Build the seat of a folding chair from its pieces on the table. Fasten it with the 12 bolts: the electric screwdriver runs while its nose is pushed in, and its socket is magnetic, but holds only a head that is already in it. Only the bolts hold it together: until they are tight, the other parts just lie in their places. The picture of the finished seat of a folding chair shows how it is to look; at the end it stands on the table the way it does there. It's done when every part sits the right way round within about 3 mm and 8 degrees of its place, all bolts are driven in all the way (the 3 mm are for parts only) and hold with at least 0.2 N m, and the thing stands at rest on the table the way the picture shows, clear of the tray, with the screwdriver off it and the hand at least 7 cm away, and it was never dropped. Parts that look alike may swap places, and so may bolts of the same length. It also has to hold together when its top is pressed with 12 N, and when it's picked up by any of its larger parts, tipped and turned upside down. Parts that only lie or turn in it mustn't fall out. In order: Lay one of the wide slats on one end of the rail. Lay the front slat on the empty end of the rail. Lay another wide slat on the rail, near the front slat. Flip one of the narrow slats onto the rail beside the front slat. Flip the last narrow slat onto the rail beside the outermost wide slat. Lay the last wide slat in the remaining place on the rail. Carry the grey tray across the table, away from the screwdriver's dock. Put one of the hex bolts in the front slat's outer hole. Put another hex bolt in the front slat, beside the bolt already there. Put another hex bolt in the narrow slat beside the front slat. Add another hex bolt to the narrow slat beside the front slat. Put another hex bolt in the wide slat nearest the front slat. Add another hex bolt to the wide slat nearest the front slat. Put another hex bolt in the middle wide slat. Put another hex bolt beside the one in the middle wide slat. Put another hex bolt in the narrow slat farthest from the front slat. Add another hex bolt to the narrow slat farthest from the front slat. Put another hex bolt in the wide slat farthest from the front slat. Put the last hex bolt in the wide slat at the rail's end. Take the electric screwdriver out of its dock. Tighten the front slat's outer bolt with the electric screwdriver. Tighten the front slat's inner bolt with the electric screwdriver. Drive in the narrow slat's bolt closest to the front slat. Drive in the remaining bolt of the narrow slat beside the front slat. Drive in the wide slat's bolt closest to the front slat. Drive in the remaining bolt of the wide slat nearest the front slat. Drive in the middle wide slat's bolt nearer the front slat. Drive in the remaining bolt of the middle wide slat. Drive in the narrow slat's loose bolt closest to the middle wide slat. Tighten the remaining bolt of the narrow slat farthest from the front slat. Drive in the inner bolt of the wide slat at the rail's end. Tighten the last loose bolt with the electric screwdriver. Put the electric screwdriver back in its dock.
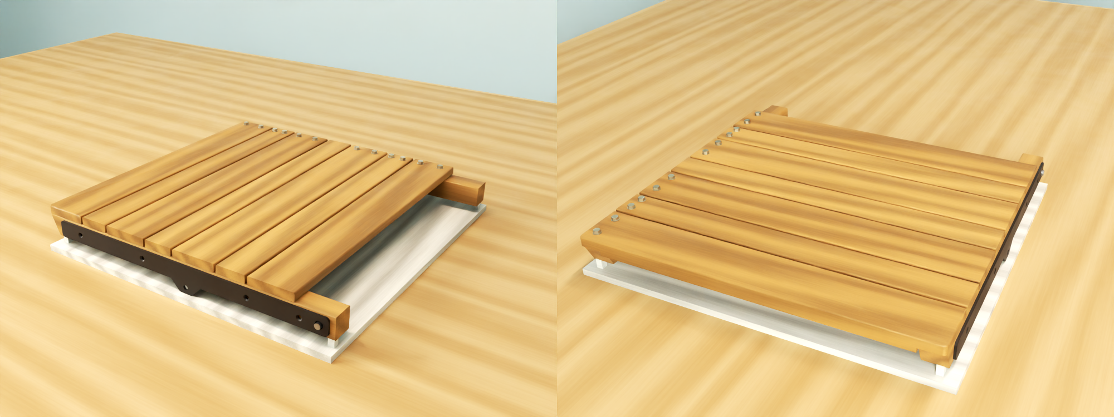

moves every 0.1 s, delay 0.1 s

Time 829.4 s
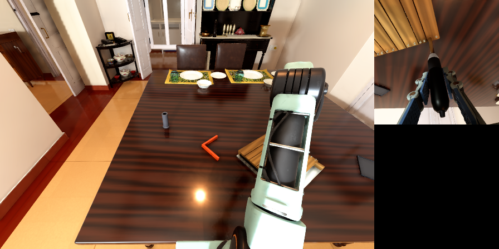C540 R639618415542587526446500584029e561538326

hold
hold
R500514500
hold
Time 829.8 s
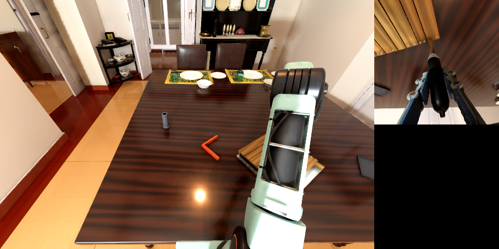C541 R639619415542587526446500584029e561538326

hold
hold
hold
hold
